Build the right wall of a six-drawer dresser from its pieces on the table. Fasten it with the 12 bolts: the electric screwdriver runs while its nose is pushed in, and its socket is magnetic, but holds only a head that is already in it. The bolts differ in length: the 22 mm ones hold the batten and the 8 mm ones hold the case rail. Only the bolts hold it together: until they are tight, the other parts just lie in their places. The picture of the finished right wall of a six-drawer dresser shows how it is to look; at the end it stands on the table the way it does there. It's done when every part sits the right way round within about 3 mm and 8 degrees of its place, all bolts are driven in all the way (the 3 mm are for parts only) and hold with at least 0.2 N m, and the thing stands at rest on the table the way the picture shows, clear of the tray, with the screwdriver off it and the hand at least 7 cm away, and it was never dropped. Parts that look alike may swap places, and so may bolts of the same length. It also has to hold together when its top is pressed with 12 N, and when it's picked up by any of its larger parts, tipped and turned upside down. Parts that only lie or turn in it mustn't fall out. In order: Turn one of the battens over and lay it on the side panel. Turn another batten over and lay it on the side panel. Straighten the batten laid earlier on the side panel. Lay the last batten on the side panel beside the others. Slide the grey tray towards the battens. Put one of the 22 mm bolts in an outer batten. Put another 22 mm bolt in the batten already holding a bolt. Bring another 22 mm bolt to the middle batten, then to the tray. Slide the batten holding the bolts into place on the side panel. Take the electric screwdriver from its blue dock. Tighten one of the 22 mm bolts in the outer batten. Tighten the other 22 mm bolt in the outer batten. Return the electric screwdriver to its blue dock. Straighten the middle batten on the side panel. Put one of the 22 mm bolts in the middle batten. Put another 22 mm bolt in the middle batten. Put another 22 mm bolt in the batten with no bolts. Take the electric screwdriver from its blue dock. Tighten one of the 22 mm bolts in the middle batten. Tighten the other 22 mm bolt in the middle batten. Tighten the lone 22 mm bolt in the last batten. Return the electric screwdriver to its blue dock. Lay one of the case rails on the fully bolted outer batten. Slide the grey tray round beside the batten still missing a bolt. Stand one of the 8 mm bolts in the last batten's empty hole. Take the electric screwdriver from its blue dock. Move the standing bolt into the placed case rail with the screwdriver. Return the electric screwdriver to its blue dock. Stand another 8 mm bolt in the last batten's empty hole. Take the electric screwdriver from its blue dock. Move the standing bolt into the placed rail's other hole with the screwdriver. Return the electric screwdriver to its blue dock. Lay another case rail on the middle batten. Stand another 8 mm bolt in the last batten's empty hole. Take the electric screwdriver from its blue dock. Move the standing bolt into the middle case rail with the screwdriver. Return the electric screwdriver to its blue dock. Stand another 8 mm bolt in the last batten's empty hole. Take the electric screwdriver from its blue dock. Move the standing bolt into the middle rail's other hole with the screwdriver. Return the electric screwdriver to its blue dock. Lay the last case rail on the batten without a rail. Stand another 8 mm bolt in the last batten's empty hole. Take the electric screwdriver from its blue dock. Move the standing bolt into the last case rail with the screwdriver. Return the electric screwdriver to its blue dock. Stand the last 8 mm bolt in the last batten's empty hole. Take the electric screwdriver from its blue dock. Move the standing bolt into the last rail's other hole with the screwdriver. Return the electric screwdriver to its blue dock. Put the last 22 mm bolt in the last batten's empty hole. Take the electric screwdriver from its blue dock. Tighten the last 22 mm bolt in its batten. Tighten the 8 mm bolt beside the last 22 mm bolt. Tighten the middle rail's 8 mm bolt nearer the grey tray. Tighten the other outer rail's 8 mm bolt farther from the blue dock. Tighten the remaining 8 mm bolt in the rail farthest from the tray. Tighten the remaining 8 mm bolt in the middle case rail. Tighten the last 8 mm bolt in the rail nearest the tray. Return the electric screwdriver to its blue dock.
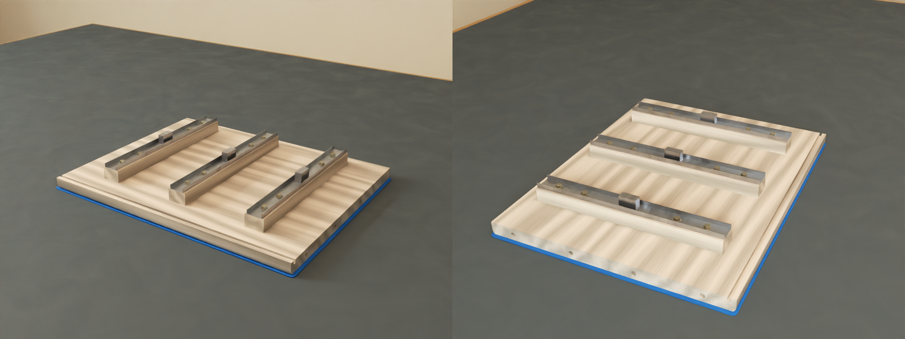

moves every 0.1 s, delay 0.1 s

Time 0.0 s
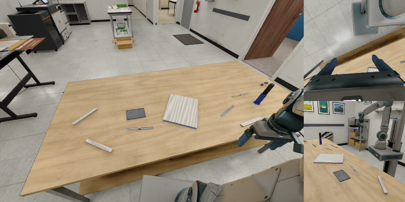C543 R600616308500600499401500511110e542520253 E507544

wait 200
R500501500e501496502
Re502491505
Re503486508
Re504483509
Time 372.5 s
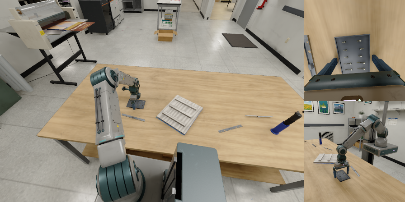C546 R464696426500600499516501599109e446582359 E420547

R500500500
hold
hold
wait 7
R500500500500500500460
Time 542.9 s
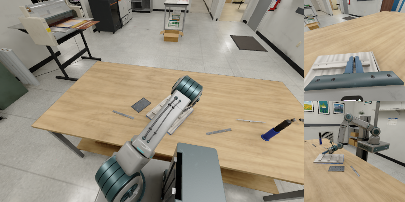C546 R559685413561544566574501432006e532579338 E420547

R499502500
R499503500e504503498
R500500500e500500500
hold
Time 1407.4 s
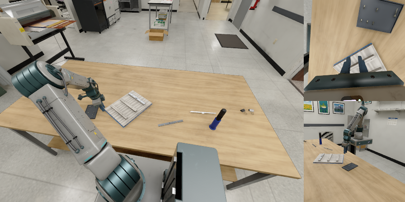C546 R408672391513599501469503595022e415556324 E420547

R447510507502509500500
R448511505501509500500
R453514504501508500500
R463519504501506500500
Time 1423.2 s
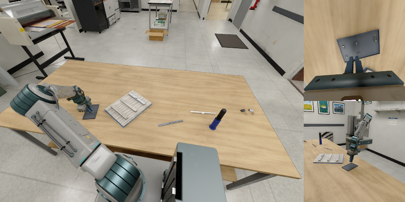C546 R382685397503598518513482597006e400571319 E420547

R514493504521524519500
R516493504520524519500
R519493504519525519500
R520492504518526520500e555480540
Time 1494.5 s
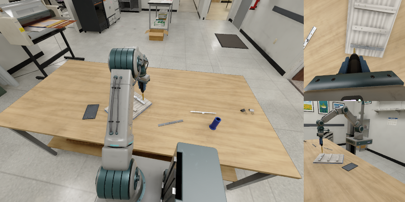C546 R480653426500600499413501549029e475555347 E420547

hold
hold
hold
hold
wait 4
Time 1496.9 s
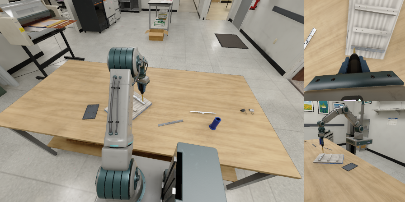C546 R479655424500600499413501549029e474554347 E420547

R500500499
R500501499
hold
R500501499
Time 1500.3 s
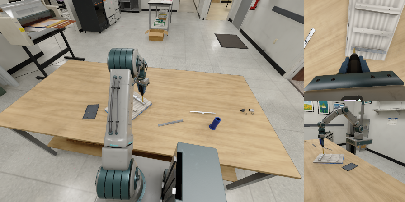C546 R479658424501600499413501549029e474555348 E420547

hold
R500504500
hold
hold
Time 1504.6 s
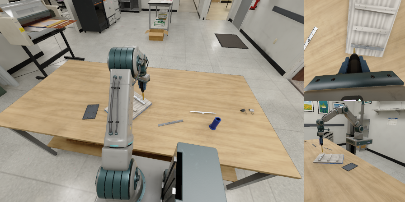C546 R480651426500600499413501549029e475554347 E420547

hold
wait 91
R503499498
R509498495
R519495491
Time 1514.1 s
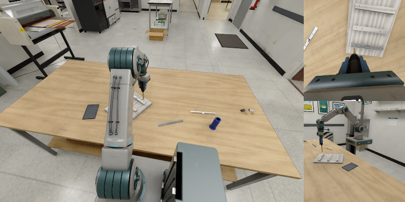C546 R481651425500600499413501549029e475553346 E420547

R530493487
R540491483
R546490480
R549490479
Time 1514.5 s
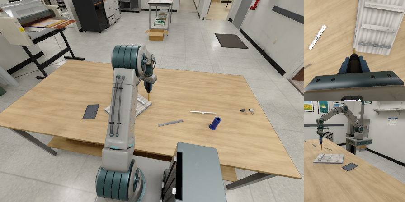C546 R494648420500600499413500549029e480550343 E420547

R550490478
R550491477
R549491477
R549492476e524494486
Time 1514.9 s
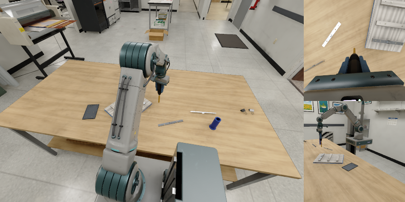C546 R516645410500600499413500549029e490545336 E420547

R550492476
R551491477
R550491478
R550491478
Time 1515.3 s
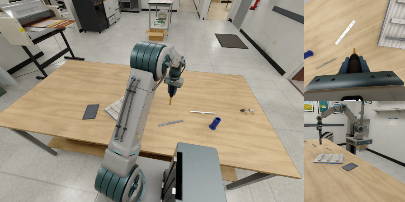C546 R537642401500600499413500549029e499544331 E420547

R551491478
R551491477
R550490478
R550490478
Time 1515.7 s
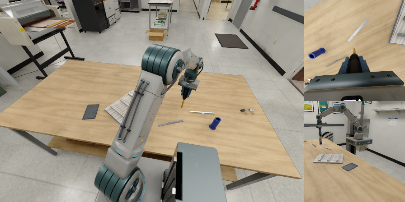C546 R557638392500600499413500549029e508545328 E420547

R550490478
R550491478
R549491478e527511491
R548491477
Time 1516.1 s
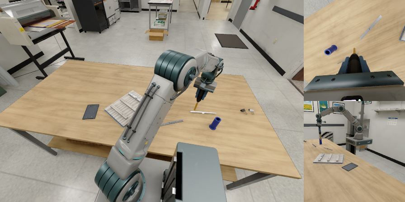C546 R575635385500600499413500549029e515548326 E420547

R547491478
R546492479
R544494480
R540497481
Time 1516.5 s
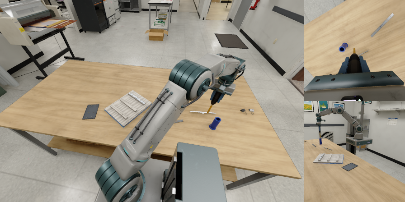C546 R596632375500600499413500549029e528556322 E420547

R535498484
R527499488
R518500492
R510500495
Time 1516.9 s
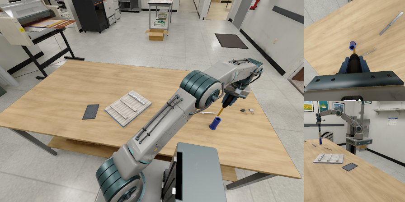C546 R607631370500600500413500549029e535562321 E420547

hold
hold
hold
hold
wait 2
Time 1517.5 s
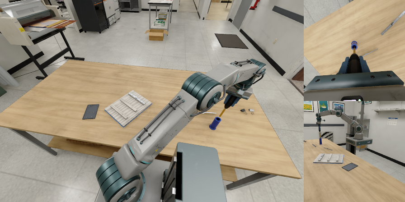C546 R609632370500600500413500549029e536563321 E420547

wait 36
R500501499
R500505499
R500513499
R500521499
R500529499
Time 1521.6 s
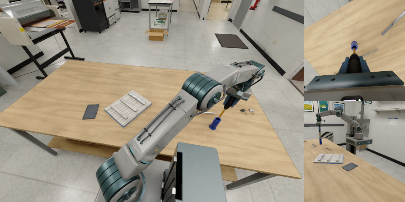C546 R609636369500600500413500549029e537564321 E420547

R499534500
R498535500
R498532500
R499526499
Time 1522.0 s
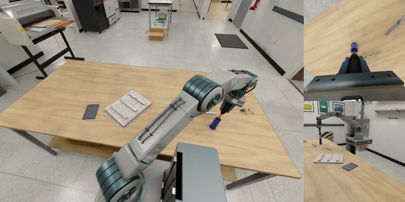C546 R609648369500600500413500549029e538567322 E420547

R500521499
R500515499
R501509499
R500504499
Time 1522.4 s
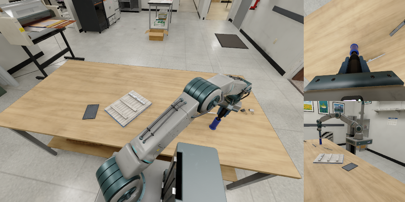C546 R609657369500600500413500549029e539570323 E420547

hold
R500499500
hold
hold
hold
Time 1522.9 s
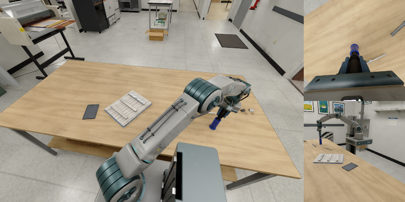C546 R609658369500600500413500549029e539570324 E420547

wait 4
R500501500
R500503500
R500504500
R500504501
R500504500
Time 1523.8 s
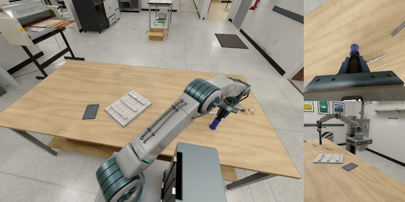C546 R609660369500600500413500549029e540571324 E420547

R500504500
R500504499
R500505500
R500505500
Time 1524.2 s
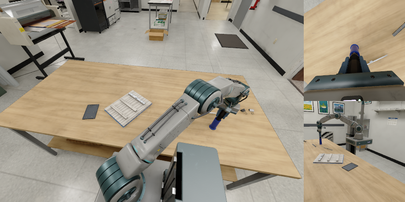C546 R609662369500600500413500549029e540572324 E420547

R500504500
hold
hold
R500500499
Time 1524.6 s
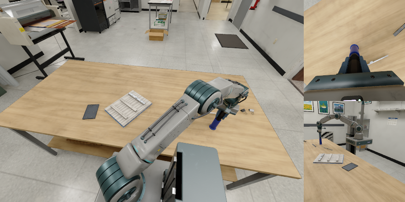C546 R609664369500600500413500549029e541573324 E420547

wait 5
R500501499500500500532
hold
hold
hold
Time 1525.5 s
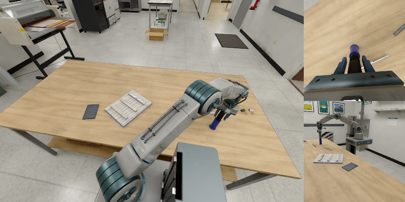C546 R609664369500600500413500549061e541573324 E420547

hold
hold
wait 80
R500499500
R500495500
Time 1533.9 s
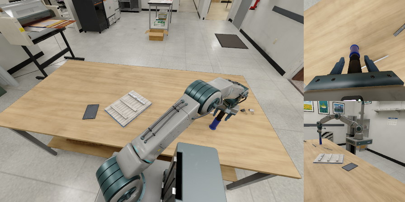C546 R609664369500600500413500549061e541573324 E420547

R500490500
R500480500
R500470500
R500461500
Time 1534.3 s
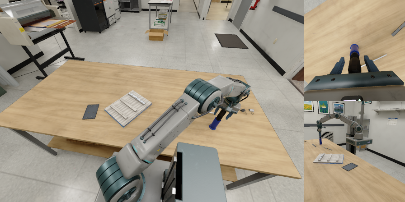C546 R609657369500600500413500549061e539570323 E420547

R499458499
R496459502499503501500
R493462507499507501500
R485468516500514500500
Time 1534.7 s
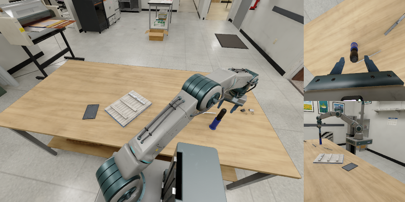C546 R608640370499600499415500553061e536565323 E420547

R477475524500521500500e485489508
R471483530500526500500
R470490533500529500483
R470500533500529500500
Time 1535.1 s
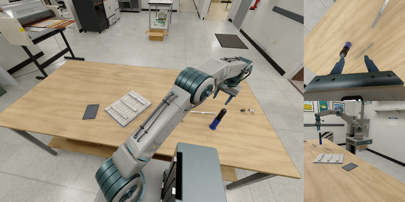C546 R597633381499600500438500578047e529561327 E420547

R472511532500527501500
R477527527500524501500
R481539523500520500500
R482546519500518500500
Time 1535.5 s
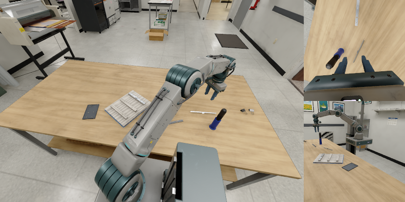C546 R588642392499600499468500595044e524564335 E420547

R481548518500517500500
R481550517500517500500
R480549518500516500500
R482546518500515500500
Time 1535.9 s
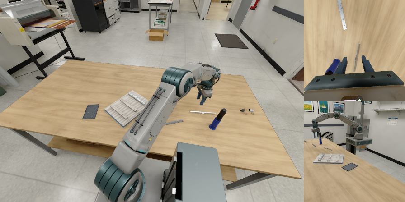C546 R580662400498600499491501600044e521572343 E420547

R484542516500514500500
R488533512501511500500
R492523508501508500500
R496511504
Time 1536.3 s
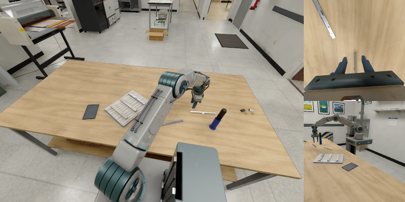C546 R575675404498600500506501600044e519578347 E420547

R498504502
hold
hold
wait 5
B494500500
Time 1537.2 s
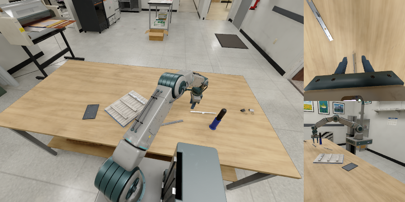C546 R574677405498600500508500600044e519580348 E420547

B480500500
B464500500
R504501499500501500500 B451500498
R503500498 B447500498
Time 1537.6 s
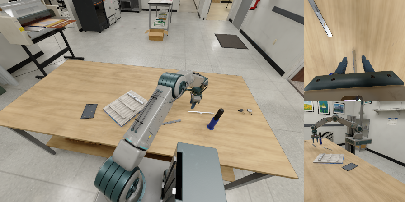C546 R574677405499600500508500600044e522580348 E420547

B451500498
B463500499
B480500499
R497499501
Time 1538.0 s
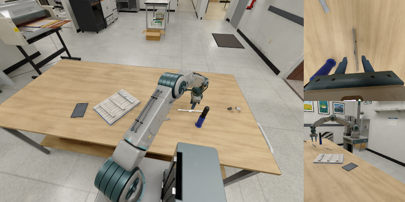C546 R574677405498600500509500600044e519580348 E420547

hold
R497500502
R500500501500499500500
hold
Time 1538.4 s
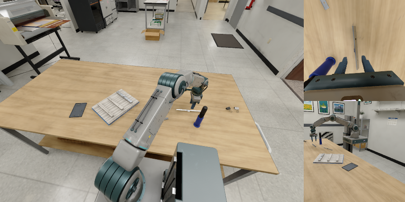C546 R574677405499600500509500600044e519580349 E420547

hold
hold
hold
R500500499
R501500499
